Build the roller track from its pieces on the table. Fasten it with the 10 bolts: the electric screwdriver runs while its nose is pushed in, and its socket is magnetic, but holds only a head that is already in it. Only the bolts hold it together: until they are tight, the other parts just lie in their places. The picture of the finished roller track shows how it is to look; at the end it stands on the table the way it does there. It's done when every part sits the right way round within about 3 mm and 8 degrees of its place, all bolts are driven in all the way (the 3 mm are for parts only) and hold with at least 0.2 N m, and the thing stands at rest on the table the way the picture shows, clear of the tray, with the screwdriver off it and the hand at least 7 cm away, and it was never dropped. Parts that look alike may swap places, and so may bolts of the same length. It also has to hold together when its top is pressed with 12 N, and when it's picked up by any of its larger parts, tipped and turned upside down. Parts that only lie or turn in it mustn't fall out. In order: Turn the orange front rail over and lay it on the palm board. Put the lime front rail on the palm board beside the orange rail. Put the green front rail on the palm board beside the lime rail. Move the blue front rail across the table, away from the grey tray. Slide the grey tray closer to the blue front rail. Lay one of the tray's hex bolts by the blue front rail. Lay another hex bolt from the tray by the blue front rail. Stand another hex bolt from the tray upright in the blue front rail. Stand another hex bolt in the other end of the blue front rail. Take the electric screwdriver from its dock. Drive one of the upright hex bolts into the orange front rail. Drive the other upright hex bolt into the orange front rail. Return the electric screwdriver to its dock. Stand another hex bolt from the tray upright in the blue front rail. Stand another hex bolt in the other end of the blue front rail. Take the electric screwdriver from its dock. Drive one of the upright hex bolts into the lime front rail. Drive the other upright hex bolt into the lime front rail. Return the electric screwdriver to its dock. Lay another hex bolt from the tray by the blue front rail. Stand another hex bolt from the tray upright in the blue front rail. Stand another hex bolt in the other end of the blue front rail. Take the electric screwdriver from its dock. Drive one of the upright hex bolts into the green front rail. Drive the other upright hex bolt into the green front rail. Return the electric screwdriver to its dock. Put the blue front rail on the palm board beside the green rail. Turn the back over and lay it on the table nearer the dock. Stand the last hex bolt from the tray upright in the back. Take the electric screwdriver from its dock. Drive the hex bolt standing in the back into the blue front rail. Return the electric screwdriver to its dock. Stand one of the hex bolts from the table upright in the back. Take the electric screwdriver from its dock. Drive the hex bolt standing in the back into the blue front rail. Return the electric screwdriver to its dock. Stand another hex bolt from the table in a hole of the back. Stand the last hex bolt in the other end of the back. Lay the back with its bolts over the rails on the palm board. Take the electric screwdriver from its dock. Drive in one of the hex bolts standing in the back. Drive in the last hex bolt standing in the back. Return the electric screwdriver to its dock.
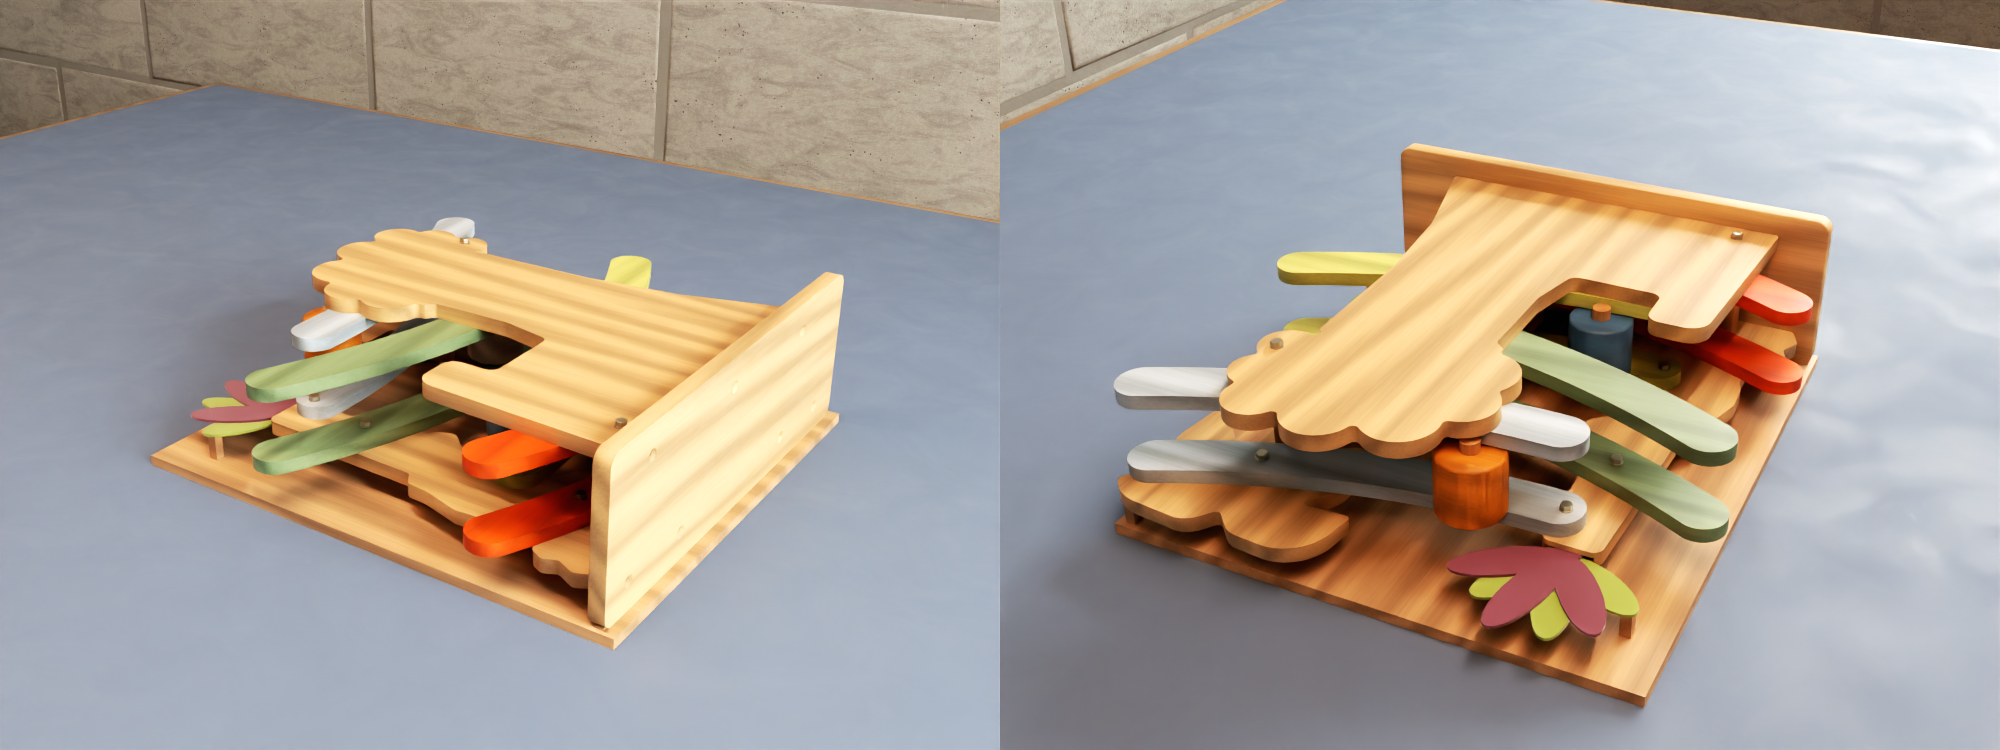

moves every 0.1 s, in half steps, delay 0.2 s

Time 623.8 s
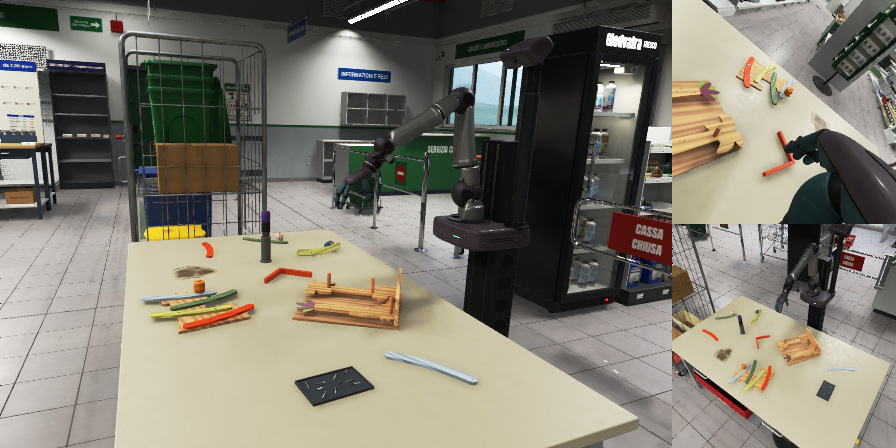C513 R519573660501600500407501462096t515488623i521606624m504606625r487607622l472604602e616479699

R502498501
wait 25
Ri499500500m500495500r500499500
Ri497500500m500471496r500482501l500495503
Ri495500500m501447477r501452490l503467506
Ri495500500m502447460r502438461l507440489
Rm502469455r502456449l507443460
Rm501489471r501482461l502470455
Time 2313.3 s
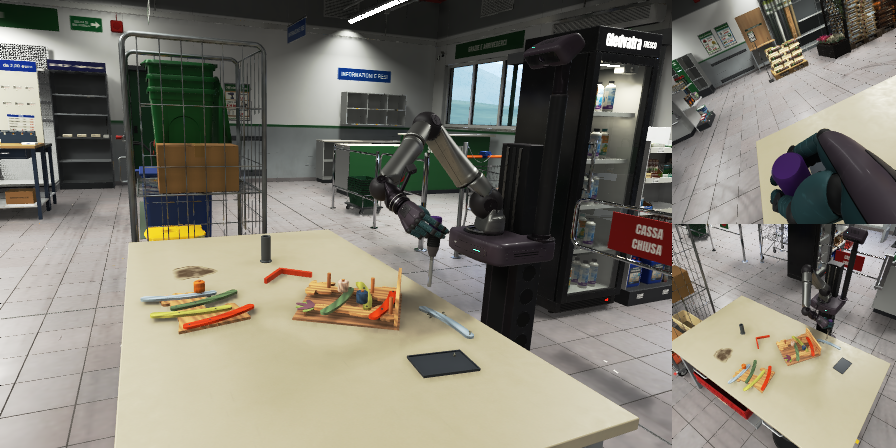C513 R580575563584552487484501401002t515539623i524555624m506556624r490544556l478542551e578503661

R584538426501498496500
R574546434
R562552450501500498500
R546550463501500498500
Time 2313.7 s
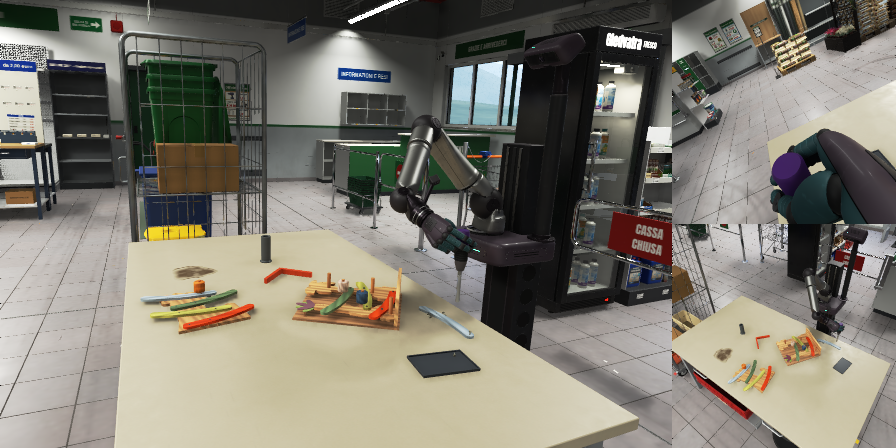C513 R595581549586550490487503401002t515539623i524555624m506556624r490544556l478542551e575507652

R530546479m500498499
R517538489
R508528498
R504518501t500506498
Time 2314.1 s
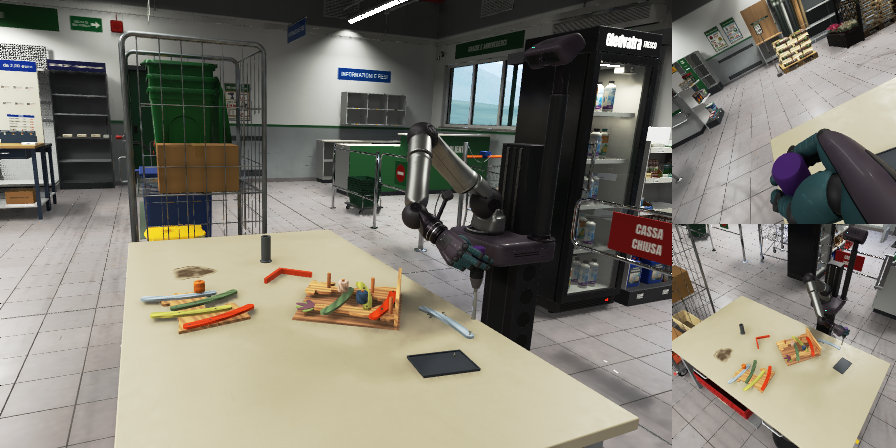C513 R602590544587549491487504401002t515539623i524555624m506556624r490544556l478542551e571513646

R502510501
hold
hold
R501498503499500502500
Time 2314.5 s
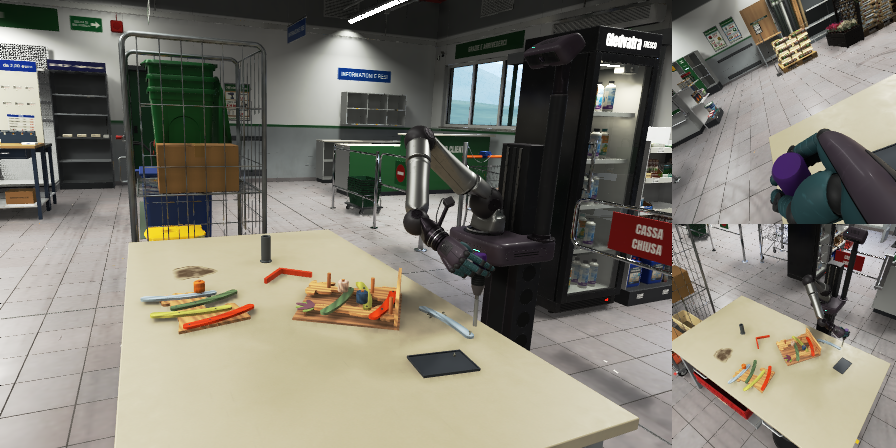C513 R602593544587549490487503401002t515539623i524555624m506556624r490544556l478542551e570515645

hold
hold
hold
hold
R501496503
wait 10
R499498504
R498504511499500502500
R495510516499500504500
R494514513
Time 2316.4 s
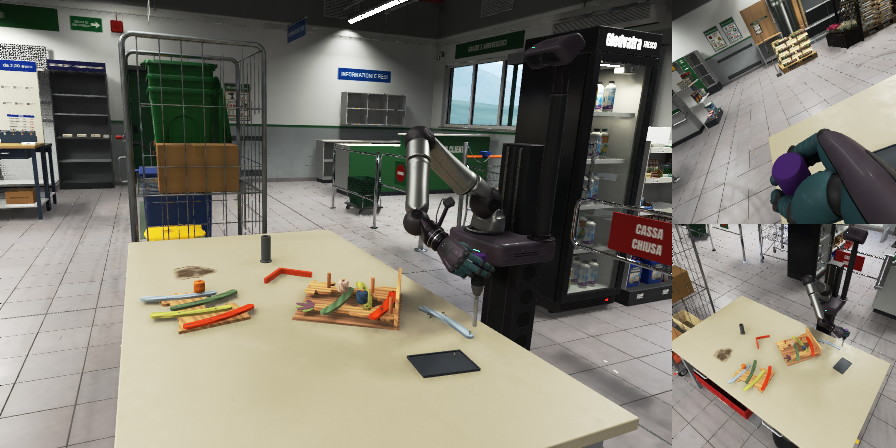C513 R602593544586550490487503401002t515539623i524555624m506556624r490544556l478542551e570515645

R495512508
R499510504499500502500
R502506501
R503504502
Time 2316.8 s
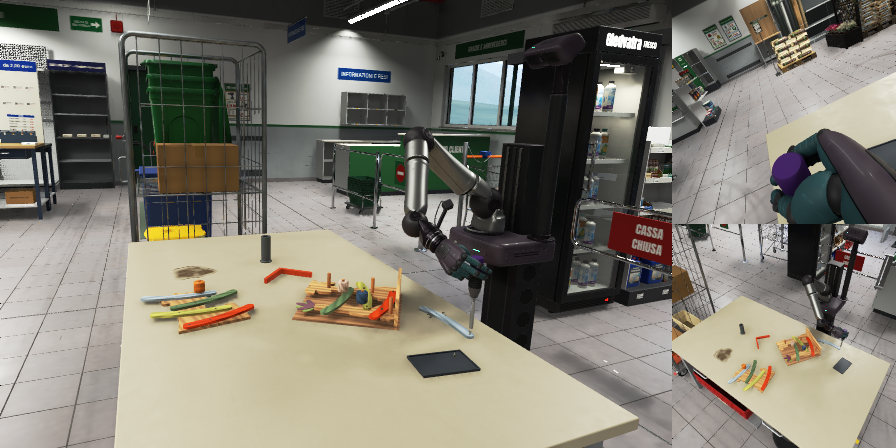C513 R601596545585551490487503401002t515539623i524555624m506556624r490544556l478542551e569515646

hold
hold
hold
R501496503
